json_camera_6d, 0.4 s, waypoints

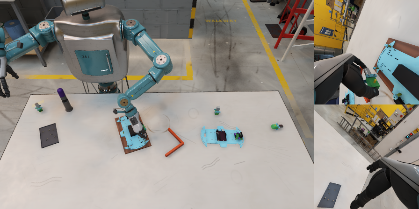R -668 -87 1036, 1 64 77, 2 77 -64, 96, tips 15 -12 123, 21 106 124, 4 106 125. L -76 148 1265, 40 40 83, -30 -80 53, 44, tips 15 -6 124, 15 -85 126, 6 -45 63. Base. Camera 1148, -1 -64 -77
{"right": {"position": [-0.668, -0.087, 1.036], "rotation": [1.000, -0.020, 0.006, 0.019, 0.769, -0.639], "gripper": 0.096, "thumb": [0.015, -0.012, 0.123], "index": [0.021, 0.106, 0.124], "middle": [0.004, 0.106, 0.125]}, "left": {"position": [-0.076, 0.148, 1.265], "rotation": [-0.867, 0.458, 0.195, -0.302, -0.795, 0.526], "gripper": 0.044, "thumb": [0.015, -0.006, 0.124], "index": [0.015, -0.085, 0.126], "middle": [0.006, -0.045, 0.063]}, "base": [0.000, 0.000, 0.000]}

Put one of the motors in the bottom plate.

{"right": {"position": [-0.668, -0.087, 1.036], "rotation": [1.000, -0.021, 0.005, 0.019, 0.769, -0.638], "gripper": 0.096, "thumb": [0.015, -0.012, 0.123], "index": [0.021, 0.106, 0.124], "middle": [0.004, 0.106, 0.125]}, "left": {"position": [-0.091, 0.178, 1.264], "rotation": [-0.836, 0.468, 0.286, -0.276, -0.810, 0.517], "gripper": 0.029, "thumb": [0.016, -0.023, 0.124], "index": [0.016, -0.070, 0.125], "middle": [0.006, -0.045, 0.063]}, "base": [0.000, 0.000, 0.000]}
